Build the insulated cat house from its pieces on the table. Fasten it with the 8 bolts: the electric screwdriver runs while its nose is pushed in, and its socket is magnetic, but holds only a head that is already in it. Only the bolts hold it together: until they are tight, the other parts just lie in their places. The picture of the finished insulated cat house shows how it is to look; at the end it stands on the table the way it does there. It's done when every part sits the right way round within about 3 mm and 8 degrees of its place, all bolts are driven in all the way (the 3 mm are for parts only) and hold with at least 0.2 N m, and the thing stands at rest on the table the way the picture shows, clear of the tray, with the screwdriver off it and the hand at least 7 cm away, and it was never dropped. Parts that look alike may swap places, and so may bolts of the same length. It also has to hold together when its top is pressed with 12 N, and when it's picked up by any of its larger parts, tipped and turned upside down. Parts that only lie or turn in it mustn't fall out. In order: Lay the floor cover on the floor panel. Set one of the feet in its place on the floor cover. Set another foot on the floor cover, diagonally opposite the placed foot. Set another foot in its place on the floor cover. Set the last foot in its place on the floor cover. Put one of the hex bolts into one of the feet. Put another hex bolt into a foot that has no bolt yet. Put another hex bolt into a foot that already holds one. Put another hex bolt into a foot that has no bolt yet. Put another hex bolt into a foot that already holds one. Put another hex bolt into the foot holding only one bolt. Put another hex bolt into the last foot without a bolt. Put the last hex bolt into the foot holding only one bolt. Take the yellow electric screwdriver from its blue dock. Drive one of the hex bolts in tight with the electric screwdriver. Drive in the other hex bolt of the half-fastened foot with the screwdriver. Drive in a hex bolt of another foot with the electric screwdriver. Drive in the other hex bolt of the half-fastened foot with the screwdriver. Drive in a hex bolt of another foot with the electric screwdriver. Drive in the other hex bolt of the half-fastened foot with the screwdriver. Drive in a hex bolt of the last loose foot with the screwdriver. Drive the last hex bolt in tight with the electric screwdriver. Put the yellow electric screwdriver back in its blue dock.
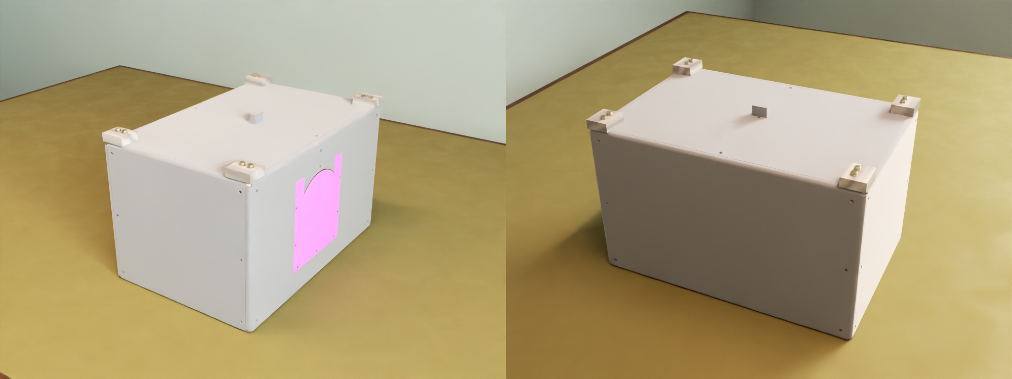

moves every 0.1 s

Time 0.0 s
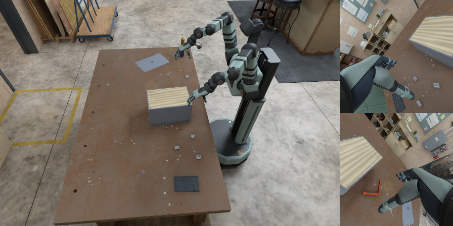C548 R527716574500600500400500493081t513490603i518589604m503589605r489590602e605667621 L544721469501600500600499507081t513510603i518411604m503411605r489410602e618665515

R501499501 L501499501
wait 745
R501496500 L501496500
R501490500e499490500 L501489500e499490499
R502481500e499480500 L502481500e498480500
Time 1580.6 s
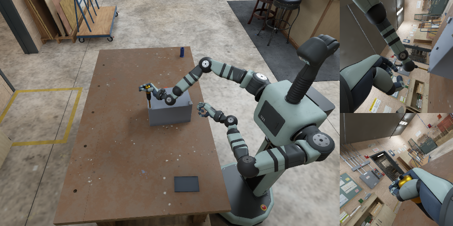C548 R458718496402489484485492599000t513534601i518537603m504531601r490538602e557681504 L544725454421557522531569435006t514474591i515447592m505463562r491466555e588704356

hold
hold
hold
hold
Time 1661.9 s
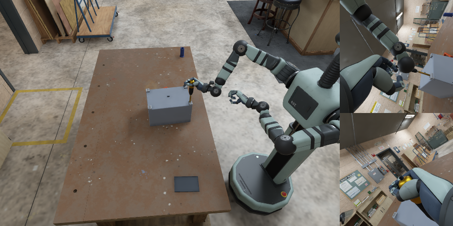C548 R528717506406489467468492594000t513534601i518537604m504530600r490538602e609667526 L594727482421557523531569434006t514474591i515447592m505463562r491466555e637705383

hold
hold
hold
R501502500i495472479
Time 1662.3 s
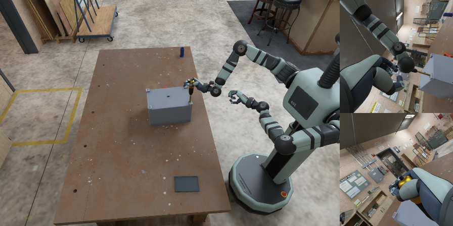C548 R528717506406489467468492594000t513534601i518537604m504530600r490538602e609667526 L594727482421557523531569434006t514474591i515447592m505463562r491466555e637705383

hold
hold
R502502499i495473480
Rt506518492
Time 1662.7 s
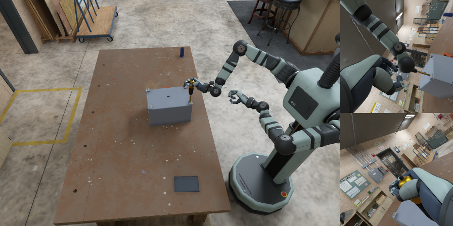C548 R528717506406489467468492594000t513534601i518537604m504530600r490538602e609667526 L594727482421557523531569434006t514474591i515447592m505463562r491466555e637705383

hold
Ri495472479
Ri495471477
R501502500i495472479
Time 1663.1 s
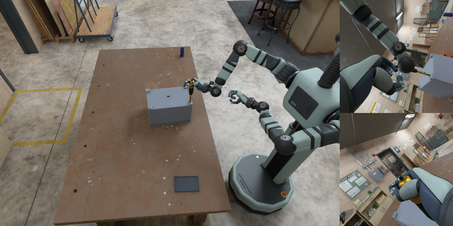C548 R528717506406489467468492594000t513534601i518537603m504530600r490538602e609667526 L594727482421557523531569434006t514474591i515447592m505463562r491466555e637705383

hold
hold
hold
hold
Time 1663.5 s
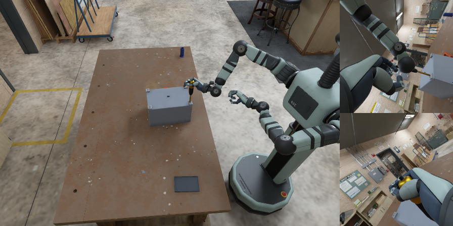C548 R528717506406489467468492594000t513534601i518537604m504530600r490538602e609667526 L594727482421557523531569434006t514474591i515447592m505463562r491466555e637705383

hold
hold
hold
hold
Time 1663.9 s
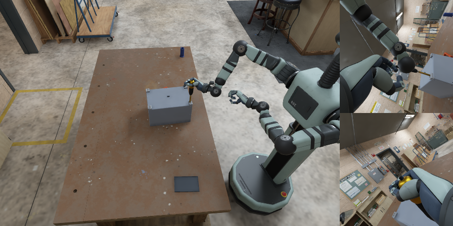C548 R528717506406489467468492594000t513534601i518537604m504530600r490538602e609667526 L594727482421557523531569434006t514474591i515447592m505463562r491466555e637705383

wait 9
Ri495472478
hold
hold
Ri495471478
hold
Ri495472479
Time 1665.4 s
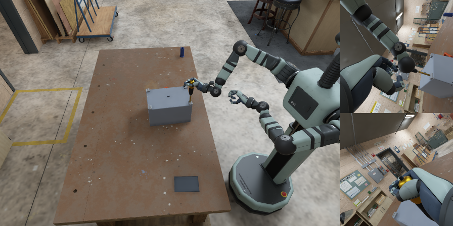C548 R528717506406489467468492594000t513534601i518537604m505530600r490538602e609667526 L594727482421557523531569434006t514474591i515447592m505463562r491466555e637705383

Ri495473480
hold
hold
hold
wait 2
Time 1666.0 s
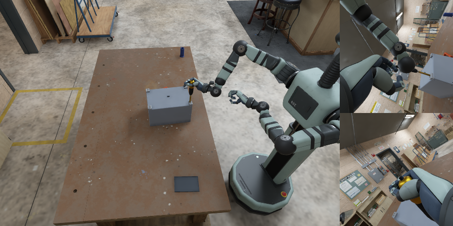C548 R528717506406489467468492594000t513534601i518537604m505530600r490538602e609667526 L594727482421557523531569434006t514474591i515447592m505463562r491466555e637705383

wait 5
Ri495473479
hold
Ri495471477
hold
hold
hold
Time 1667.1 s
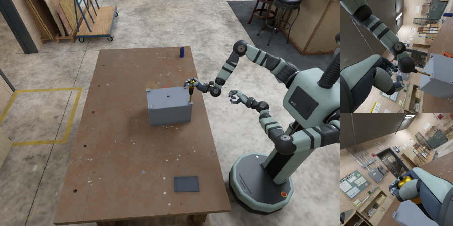C548 R528717506406489467468492594000t513534601i518537603m505530600r490538602e609667526 L594727482421557523531569434006t514474591i515447592m505463562r491466555e637705383

hold
hold
hold
Ri495472478
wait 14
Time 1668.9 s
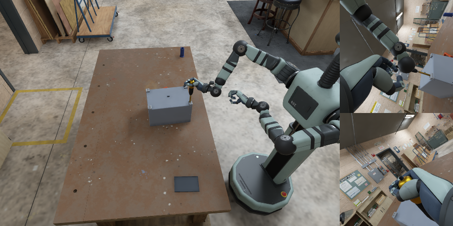C548 R528717506406489467468492594000t513534601i518537603m505530600r490538602e609667526 L594727482421557523531569434006t514474591i515447592m505463562r491466555e637705383

hold
hold
hold
hold
hold
hold
hold
hold
hold
hold
hold
hold
Ri495472478
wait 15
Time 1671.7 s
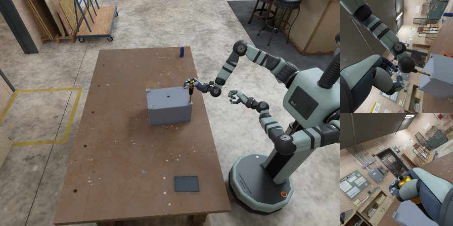C548 R528717506406489467468492594000t513534601i518537603m505530600r490538602e609667526 L594727482421557523531569434006t514474591i515447592m505463562r491466555e637705383

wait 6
Ri495472478
hold
hold
hold
R501500499
R501498499
R502495499
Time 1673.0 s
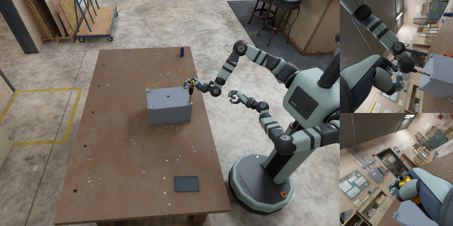C548 R528717506406489467468492594000t513534601i518537603m505530600r490538602e609667527 L594727482421557523531569434006t514474591i515447592m505463562r491466555e637705383

R502490500
R502484504
R501479508500501501500t506519492
R501479517500502501500
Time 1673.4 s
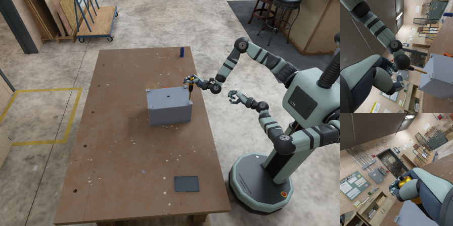C548 R528711509406488468469492595000t513534601i518536603m505530600r490538602e611664529 L594727482421557523531569434006t514474591i515447592m505463562r491466555e637705383

R499482527500503501500
R496487538500503500500
R494493546500503500500i495472478
R494496550e508502513
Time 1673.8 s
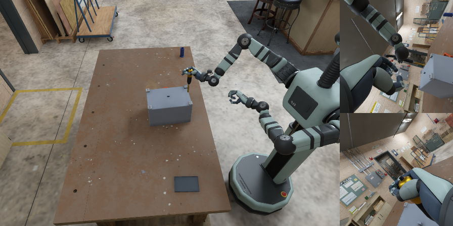C548 R525707526405487472473492596000t513534601i518536603m505530600r490538602e615661534 L594727482421557523531569434006t514474591i515447592m505463562r491466555e637705383

R495497551500500500500
R497500546500498500500
R498502537500497500500
R499507525501497500500
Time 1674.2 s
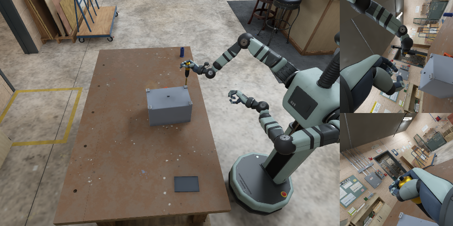C548 R523708544406487469470492595000t513534601i518536603m505530600r490538602e617662537 L594727482421557523531569434006t514474591i515447592m505463562r491466555e637705383

R500509516500497500500
R500508508
R500505503
hold
